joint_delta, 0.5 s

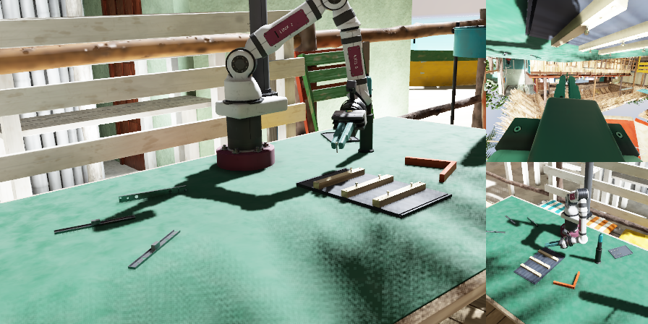R joints -48 52 120 -94 89 -31, 330 38 104, 46 -83 -31, 88 47 5, 6. Camera 1165 -850 396, -78 56 -26, 60 80 -5

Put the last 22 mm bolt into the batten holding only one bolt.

R516625493436488602494
